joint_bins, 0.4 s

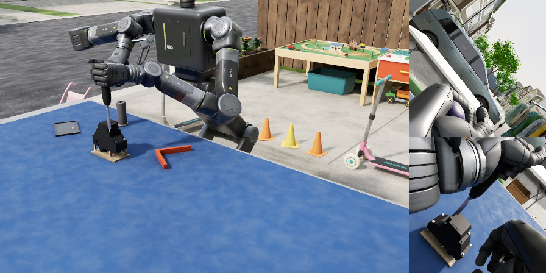R joints 85 16 -77 115 50 -96 76, 423 41 979, 0 0 -100, 96 26 0, 0, tips 17 37 106, 19 57 108, 6 43 75, -10 41 66, -22 39 60. L joints 35 27 -33 112 -15 -34 137, 589 83 1091, 59 -80 11, -79 -60 -13, 0, tips 36 -63 103, 20 -36 69, 5 -35 69, -9 -31 64, -22 -33 58. Torso joints 272. Base. Camera 1397 1328 1423, -69 -62 -38, -66 75 0

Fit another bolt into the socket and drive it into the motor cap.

128 128 128 128 128 128 128 0 128 128 128 128 128 128 128 128 128 128 128 128 128 128 128 127 128 128 128 127 128 128 0 128 128 128 128 128 128 128 128 128 128 128 128 128 128 128 128 128 128 128
